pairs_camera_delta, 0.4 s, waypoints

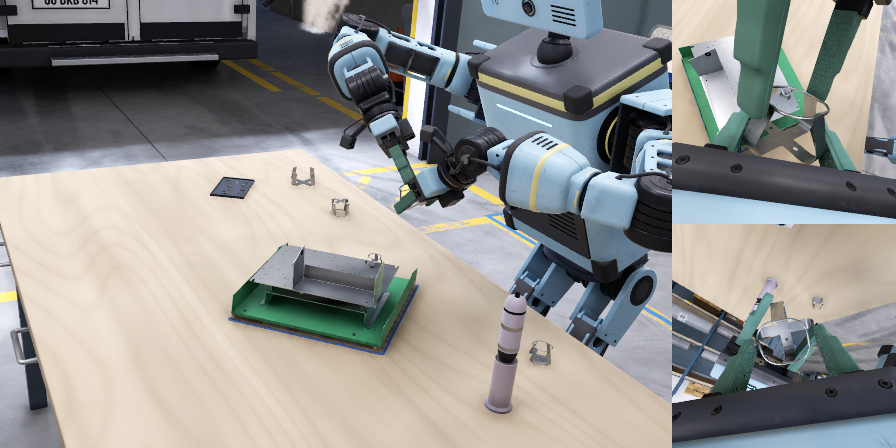R 142 -82 1461, 39 89 -23, 24 14 96, 66. L 151 -40 1466, -46 40 79, 80 -21 57, 64. Base. Camera 1546, 6 -92 -39

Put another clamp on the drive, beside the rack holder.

R: position x=+0 y=+0 z=+0 grip=-18 | L: grip=-6 | base forward=+0 left=+0 turn_left=+0.0
